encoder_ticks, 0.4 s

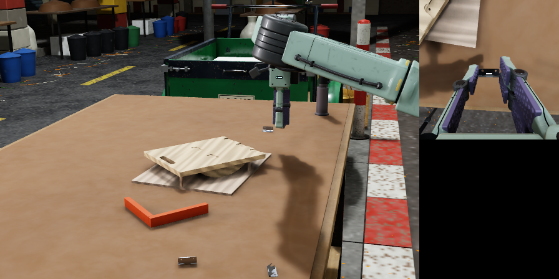R joints 5 106 95 83 73 89 -89, 619 -417 94, 0 4 -100, 4 -100 -4, 32. Torso joints 590. Base. Camera 382 1092 483, 27 -92 -28, -96 -27 -2
2109,3256,3126,2991,2884,3065,1032,32,590,0,0,2048

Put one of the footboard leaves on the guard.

1990,3283,3132,3065,2849,3051,806,24,590,0,0,2048
